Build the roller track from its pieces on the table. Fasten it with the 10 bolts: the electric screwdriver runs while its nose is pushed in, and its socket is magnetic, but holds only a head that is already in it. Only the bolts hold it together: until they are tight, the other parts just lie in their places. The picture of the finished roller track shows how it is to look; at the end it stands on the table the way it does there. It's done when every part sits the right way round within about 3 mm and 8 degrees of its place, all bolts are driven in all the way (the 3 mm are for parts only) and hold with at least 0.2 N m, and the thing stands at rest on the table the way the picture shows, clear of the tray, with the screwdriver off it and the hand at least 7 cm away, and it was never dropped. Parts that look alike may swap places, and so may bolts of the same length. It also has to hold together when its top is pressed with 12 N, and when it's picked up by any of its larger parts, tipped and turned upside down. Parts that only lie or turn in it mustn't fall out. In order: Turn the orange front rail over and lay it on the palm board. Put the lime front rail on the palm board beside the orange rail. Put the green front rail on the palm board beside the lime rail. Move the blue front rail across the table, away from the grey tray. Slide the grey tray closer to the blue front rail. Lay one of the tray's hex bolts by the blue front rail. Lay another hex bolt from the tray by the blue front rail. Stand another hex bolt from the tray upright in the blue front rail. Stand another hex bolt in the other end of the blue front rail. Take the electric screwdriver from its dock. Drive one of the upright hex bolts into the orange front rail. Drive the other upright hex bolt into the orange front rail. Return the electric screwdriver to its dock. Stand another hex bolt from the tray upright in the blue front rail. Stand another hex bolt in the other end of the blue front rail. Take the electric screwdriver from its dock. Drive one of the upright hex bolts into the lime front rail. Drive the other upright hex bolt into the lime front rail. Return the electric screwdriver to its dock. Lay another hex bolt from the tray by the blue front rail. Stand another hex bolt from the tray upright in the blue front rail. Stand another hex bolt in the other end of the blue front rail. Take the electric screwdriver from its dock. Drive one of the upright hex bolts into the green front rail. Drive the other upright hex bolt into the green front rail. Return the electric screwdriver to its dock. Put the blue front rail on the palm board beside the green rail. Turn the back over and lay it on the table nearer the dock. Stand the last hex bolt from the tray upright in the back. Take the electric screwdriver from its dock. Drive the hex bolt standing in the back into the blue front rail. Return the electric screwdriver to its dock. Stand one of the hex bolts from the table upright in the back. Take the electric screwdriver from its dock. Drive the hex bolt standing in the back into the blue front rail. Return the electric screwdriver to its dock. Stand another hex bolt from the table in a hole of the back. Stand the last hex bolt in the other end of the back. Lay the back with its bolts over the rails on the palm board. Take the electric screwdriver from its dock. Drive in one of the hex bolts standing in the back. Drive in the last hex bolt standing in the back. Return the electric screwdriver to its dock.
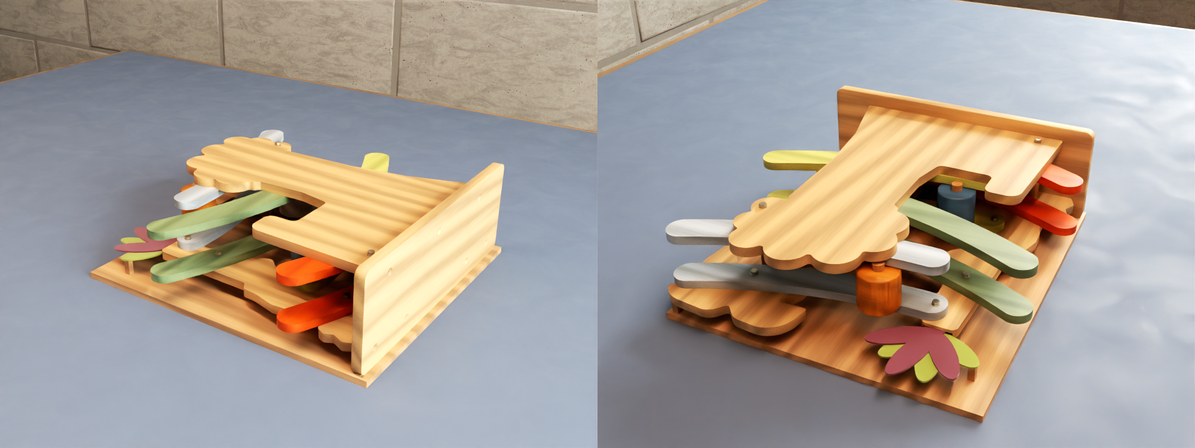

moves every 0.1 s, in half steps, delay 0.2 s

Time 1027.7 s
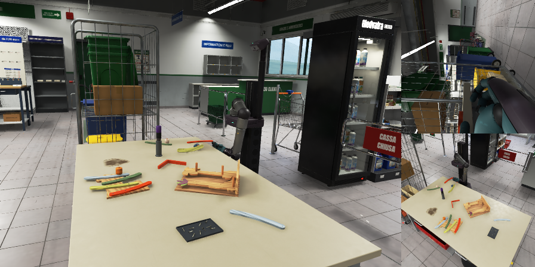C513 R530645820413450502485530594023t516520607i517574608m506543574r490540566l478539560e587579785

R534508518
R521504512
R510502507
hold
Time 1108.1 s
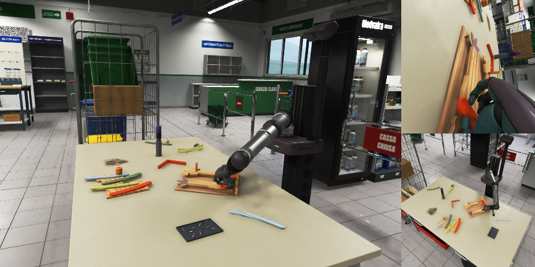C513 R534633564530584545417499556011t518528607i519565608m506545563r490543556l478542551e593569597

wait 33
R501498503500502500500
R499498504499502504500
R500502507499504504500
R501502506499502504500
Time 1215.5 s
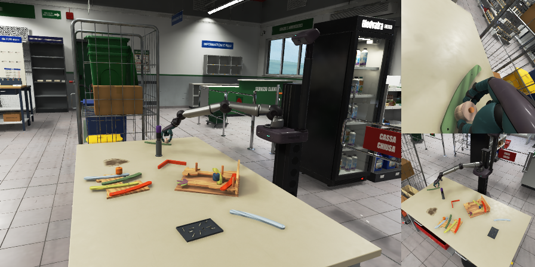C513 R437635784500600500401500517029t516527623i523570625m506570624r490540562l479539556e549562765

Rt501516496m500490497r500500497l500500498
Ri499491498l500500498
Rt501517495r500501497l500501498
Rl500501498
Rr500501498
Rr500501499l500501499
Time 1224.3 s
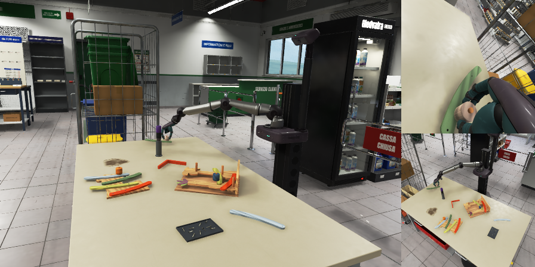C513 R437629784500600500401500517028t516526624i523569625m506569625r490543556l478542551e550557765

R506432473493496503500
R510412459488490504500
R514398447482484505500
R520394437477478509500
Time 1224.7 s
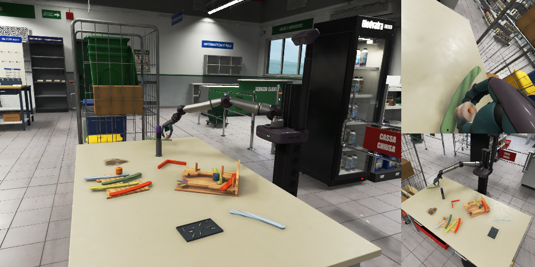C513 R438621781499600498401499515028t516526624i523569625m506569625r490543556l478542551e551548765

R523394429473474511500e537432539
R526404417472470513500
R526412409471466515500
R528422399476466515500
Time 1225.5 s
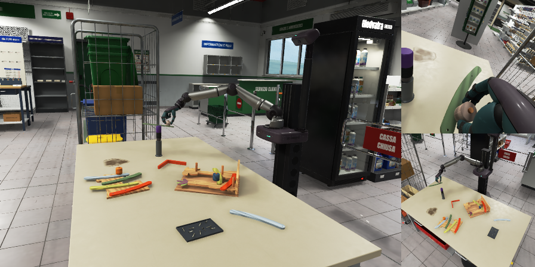C513 R445591752491595470402486484028t516526624i523569625m506569625r490543556l478542551e563528775

R543470380493470514500
R545478377496470514500
R546482375497470512500
R549490374500472512500
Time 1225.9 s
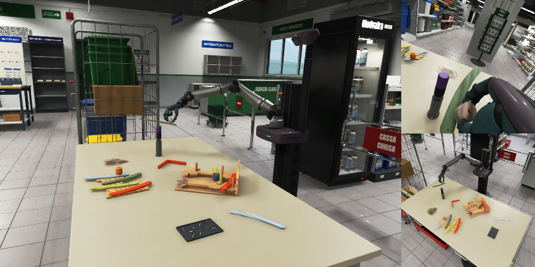C513 R451585731489592462409476467028t516526624i523569625m506569625r490543556l478542551e566524776

R548492376502472511500
R550498377505474511500
R547500378505474511500
R549504379508474510500
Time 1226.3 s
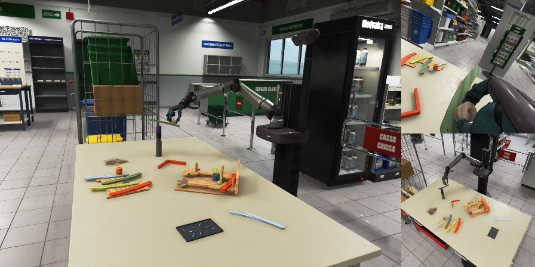C513 R459583710489591461418470452028t516526624i523569625m506569625r490543556l478542551e566522774

R553504379509474508500
R557508380510474507500
R561512378510476507500
R560518379511476505500
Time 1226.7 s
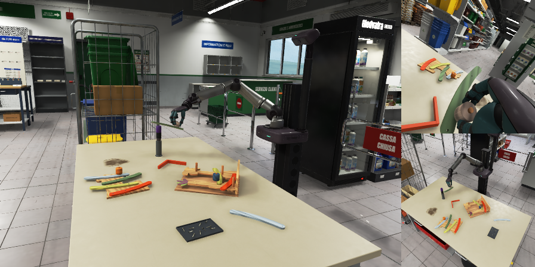C513 R467584689490593464428468439028t516526624i523569625m506569625r490543556l478542551e564521766

R561524382514476504500
R560526386514476504500
R561526389515476503500
R561528392515476503500
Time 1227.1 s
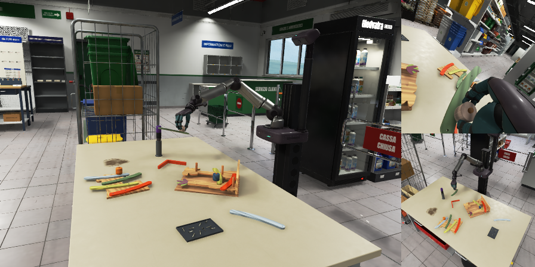C513 R475587671492595469437471428028t516526624i523569625m506569625r490543556l478542551e562519758

R561530392516476501500
R560534391516476501500
R560536391517478499500
R558540390519478500500
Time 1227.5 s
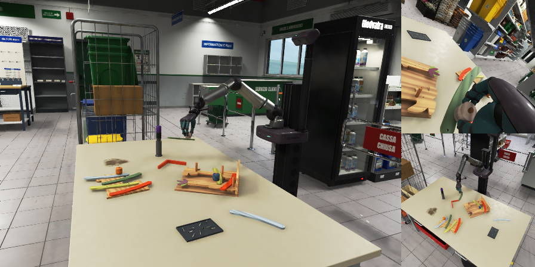C513 R486592652495597477449477417028t516526624i523569625m506569625r490543556l478542551e561519745

R556540389520478499500
R555544390518478498500
R558548397516480498500
R555552405513486499500
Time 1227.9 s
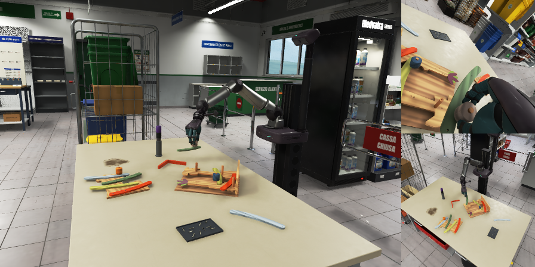C513 R495599633498599487460487409028t516526624i523569625m506569625r490543556l478542551e560522728

R551554411510490499500
R541552424
R532550440
R520548458
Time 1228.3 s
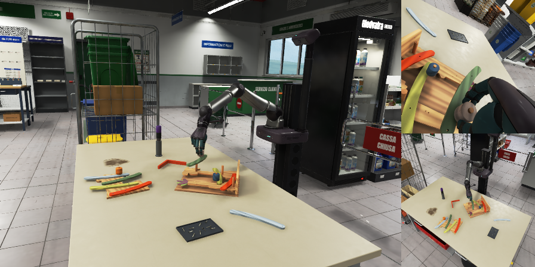C513 R505610614500600496470497405028t516526624i523569625m506569625r490543556l478542551e561531708

R515548474
R508546484
R504544493
R501534498
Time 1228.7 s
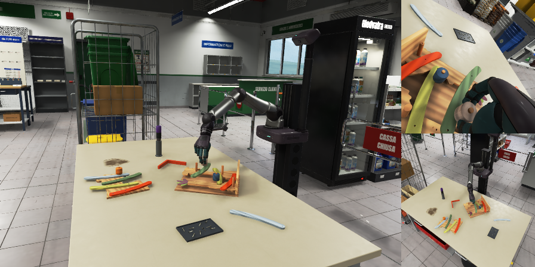C513 R509617606501600497470497404028t516526624i523569625m506569625r490543556l478542551e562536703

R500524500
R501512503
hold
hold
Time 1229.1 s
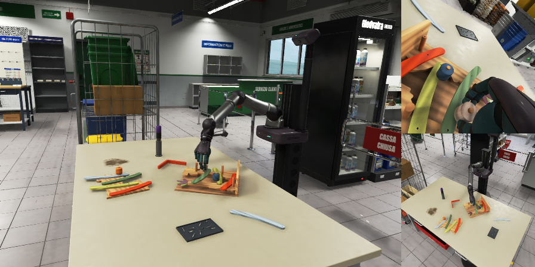C513 R509625605500600497470497405028t516526624i523569625m506569625r490543556l478542551e561540701

Rm500489495
hold
Ri499493498m500489496
hold
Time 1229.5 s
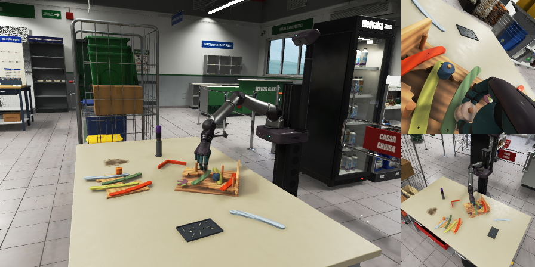C513 R509625605500600497470497405027t516526624i523569625m506569624r490543556l478542551e561540701

hold
hold
hold
hold
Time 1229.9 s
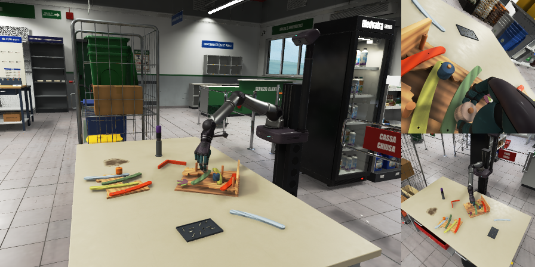C513 R509625605500600497470497405028t516526624i523569625m506569624r490543556l478542551e561540701

R502498501
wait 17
Rt500518495
hold
hold
hold
hold
hold
hold
Rt501518495
hold
hold
hold
hold
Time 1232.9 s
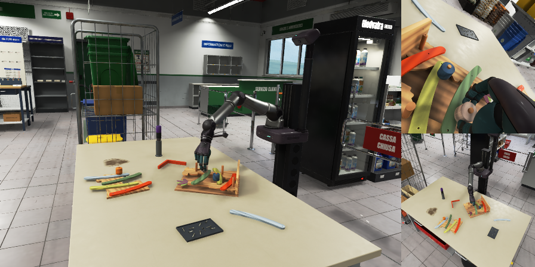C513 R509625605500600497470497405027t515526624i523569625m506569624r490543556l478542551e561540701

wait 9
Ri500494499
hold
hold
hold
hold
hold
hold
hold
hold
Rt502518495
hold
hold
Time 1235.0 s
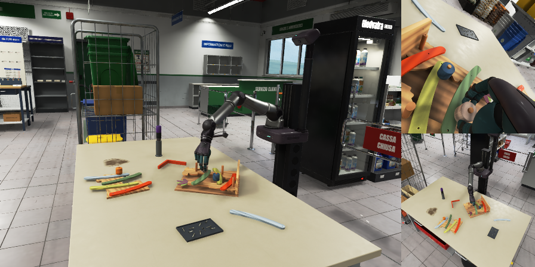C513 R509625605500600497470497405028t516526624i524569625m506569624r490543556l478542551e561540701

Ri499493498
hold
hold
hold
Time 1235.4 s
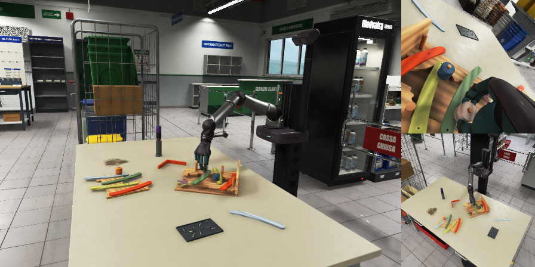C513 R509625605500600497470497405027t516526624i524569625m506569624r490543556l478542551e561540701

Rt500518495
hold
hold
hold
hold
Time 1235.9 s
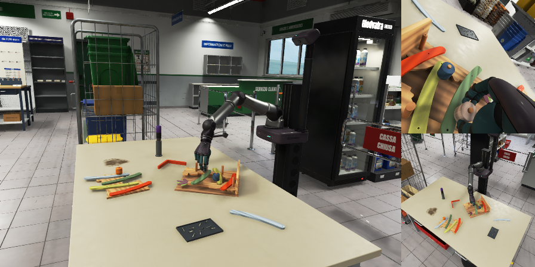C513 R509625605500600497470497405027t516526624i524569625m506569624r490543556l478542551e561540701

hold
R501498503499498497500
R502500504501498496500
R502502504502498494500
R503502502501500496500
R502504501
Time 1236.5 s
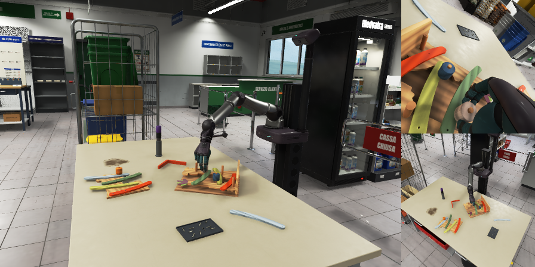C513 R509626605502600497471498404027t516526624i524569625m506569624r490543556l478542551e560541701

R500506500
R501508503
R502508501
R502506504
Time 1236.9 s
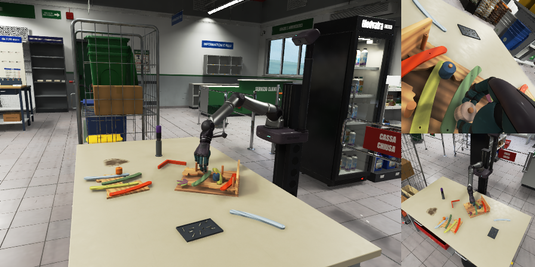C513 R509627605504600497471498404027t516526624i524569625m506569624r490543556l478542551e560543701

hold
R502502501t501518495
R502502501
R503502502
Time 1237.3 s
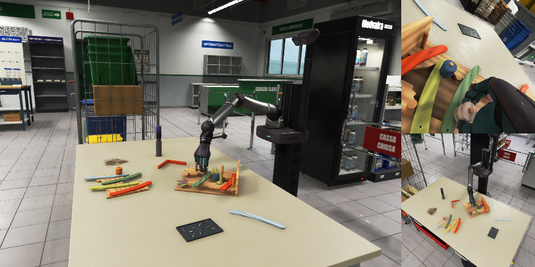C513 R509628605504600497471498404027t516526624i524568625m506569624r490543556l478542551e560543701

hold
R505500503
R502500504
Rt502518495
R499500504i498494499
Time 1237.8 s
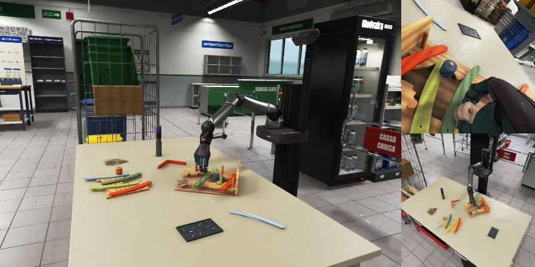C513 R509628605504600497471498404027t516526624i524568625m506569624r490543556l478542551e560543701

hold
R499500502
R500500500
R503500499
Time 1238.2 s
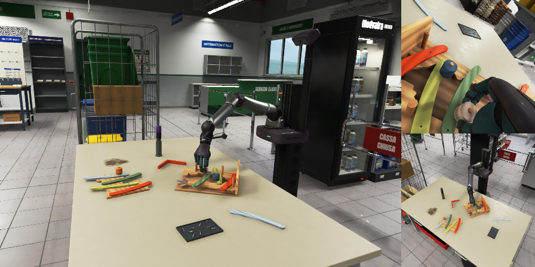C513 R509628605504600497471498404028t516526624i523569625m506569624r490543556l478542551e560543701

Rm500490496
R504500501
hold
hold
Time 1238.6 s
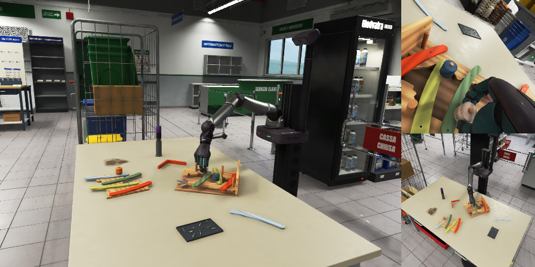C513 R509628605504600497471498404028t516526624i523569625m506569624r490543556l478542551e560543701

R502500501
hold
hold
hold
hold
hold
hold
hold
hold
hold
hold
R502500501i500494499
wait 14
Rm500490497
hold
hold
hold
hold
R502500501
hold
hold
Rt502519494
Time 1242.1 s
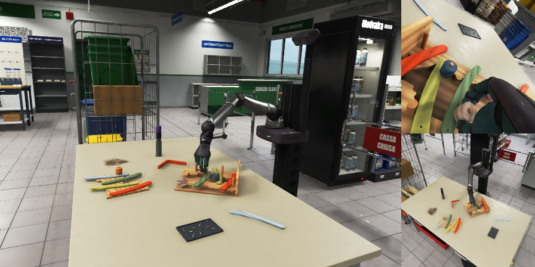C513 R509628605504600497471498404028t516526624i524569625m507569624r490543556l478542551e560543701

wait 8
R502502501499502497500
hold
R502502504
R502502504501502498500
R501502503
R499502502
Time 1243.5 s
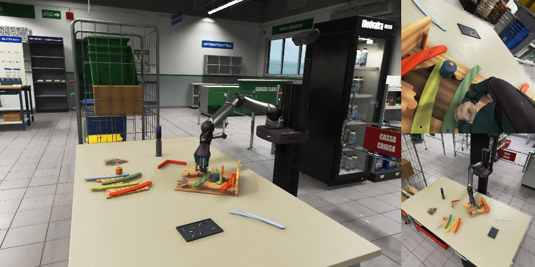C513 R509628605505600497470498405027t516526624i524569626m507569624r490543556l478542551e560543701

R499504502
hold
R500504500t502518495
R501502498
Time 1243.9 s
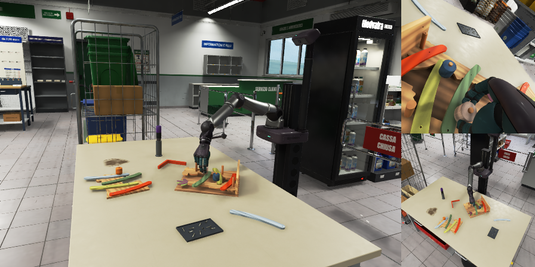C513 R509628605505600497470499405028t516526624i524569626m507569624r490543556l478542551e560544701

hold
R503502499
R503502502m499491497
hold
hold
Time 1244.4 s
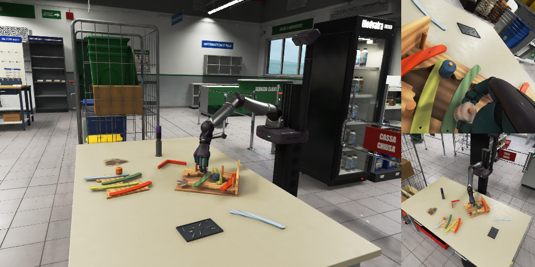C513 R509628605505600497470499405028t516526624i524568625m507568624r490543556l478542551e560544700

R502504501
hold
hold
hold
hold
hold
Rt503519494
hold
hold
hold
Rt502519495
Rm500491497
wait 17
Rt503519494
Ri498494498
hold
hold
Rt503519495i499494499
hold
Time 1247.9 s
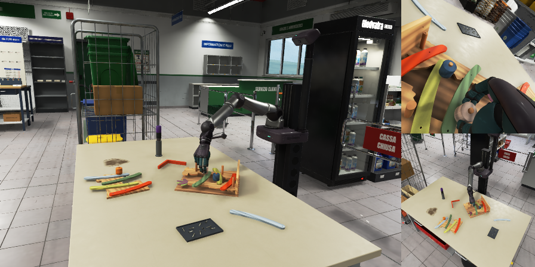C513 R509628605505600497470499405028t516526623i523568625m506568624r490543556l478542551e560544700

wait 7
R503504502500502500500
R503504502500504500500
R502504504t502519494
hold
R499504504
R499504502t503519495
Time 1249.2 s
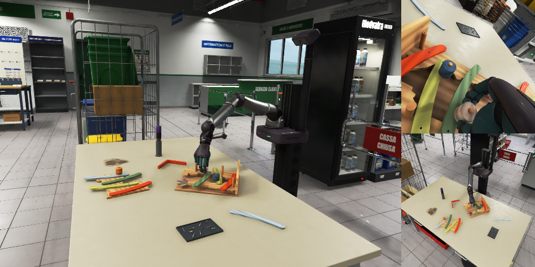C513 R509628605505600497468499405028t516526623i523568625m506568624r490543556l478542551e560543700

hold
R500504500
R503504499
hold
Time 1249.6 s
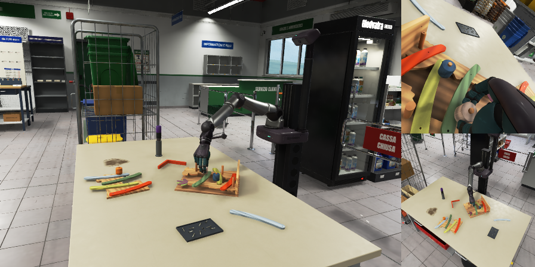C513 R509628605505600497468499405028t516526623i523568625m506568624r490543556l478542551e560544700

hold
hold
R503502502
hold
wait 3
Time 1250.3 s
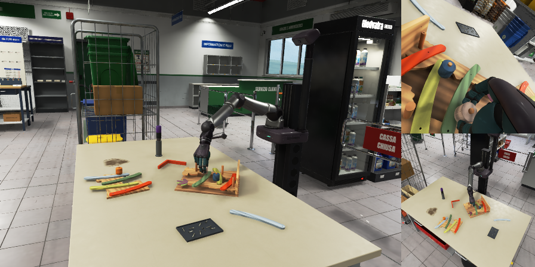C513 R509628605505600497468499405028t516526624i523568625m506568624r490543556l478542551e560544700

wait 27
Ri500494498
hold
hold
Ri499494499
hold
hold
hold
hold
hold
hold
hold
R503502502502500501500
hold
R503502502502502504500
R506502502502502504500t504519494
R506502502502502504500
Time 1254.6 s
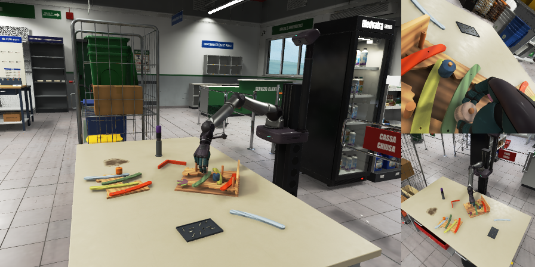C513 R509628605504600498468500405028t516526624i523568625m506568624r490543556l478542551e561543700

R505502503t504519495
R502504504
R499504504
hold
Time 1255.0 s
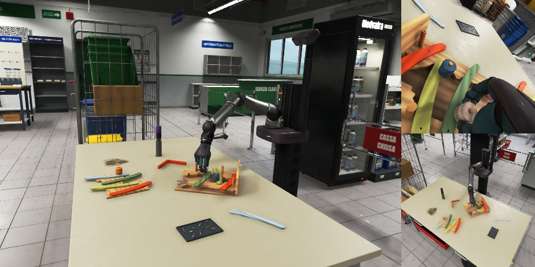C513 R509628605502600499467500405028t516526624i523569625m506569624r490543556l478542551e561542699

R499502502t503519495i499492498m500490497
Rt498515496i500492498m500490498
R500502500
hold
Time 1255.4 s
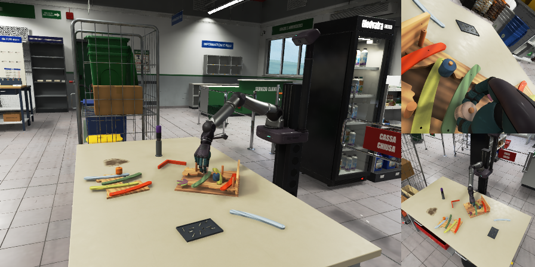C513 R509628605502600499467500405022t518529623i523566625m506567624r490543555l479542551e561542699

Rt500517495i499495499
R503502502
hold
R502502504
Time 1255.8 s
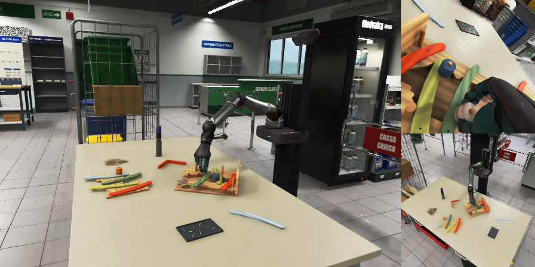C513 R509628605502600499467500406022t517529624i524564625m506567625r490543555l479542551e561542699

R501502503m500491496
hold
R499502502m500490496
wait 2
Rt501517495
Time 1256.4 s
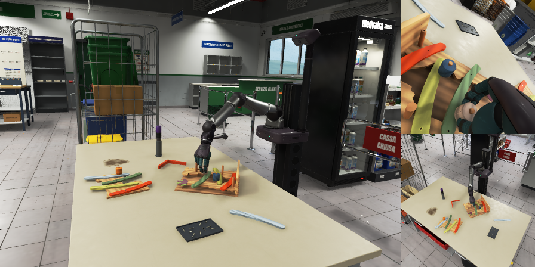C513 R509628605503600499467500406022t517529624i523565625m506567625r490543555l479542551e561542699

hold
R501502503
hold
hold
Rt502517495
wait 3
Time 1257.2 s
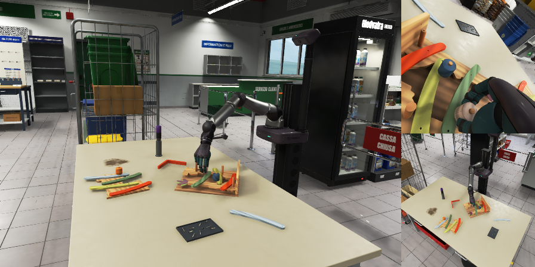C513 R509628605503600499467500406022t518529624i523565625m506567625r490543555l479542551e561542699

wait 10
Rt502517495
Rm499489496
hold
hold
hold
hold
hold
hold
hold
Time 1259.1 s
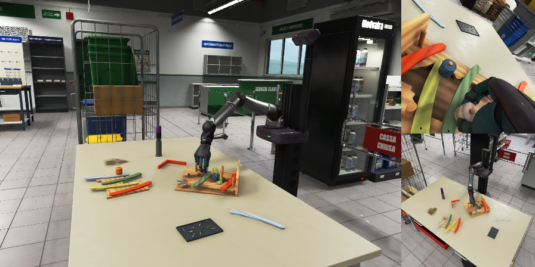C513 R509628605503600499467500405021t518529624i523564625m505567625r490543555l479542551e561542699

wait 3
Ri499496499
hold
hold
Rm500489495
hold
hold
Rt502512497i500497499m500492497
Rt500503499i500499500m500498499
Rt500499500i500501500m500501500
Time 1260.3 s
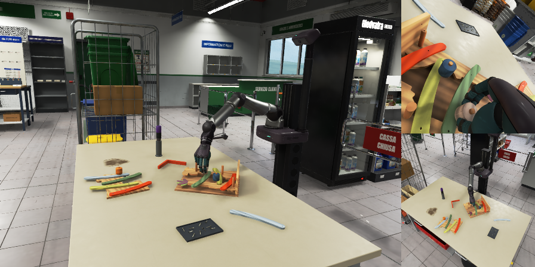C513 R509628605503600499467500405022t518529624i523564625m506567625r490543555l479542551e561542699

Rt500497500i500504500m500504500
Rt499493500i500507500m500507500r500500501l500499501
Rt498490500i500510500m500508500r500498504l500498503
Rt498492500i500507500m500505500r500497505l501497504
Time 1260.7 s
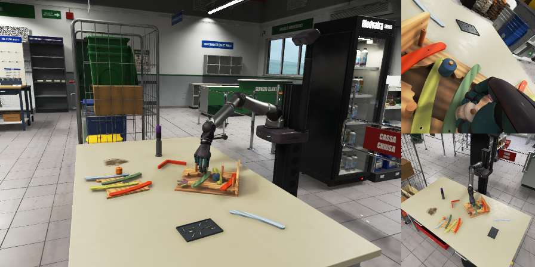C513 R509629605503600499467500406027t518527624i523567625m506569625r490543555l479542551e561542699

Rt498496500r500497507l500498507
Rt499495500i500504500m501504500r500499506l500499505
Rr500500505l500500504
hold
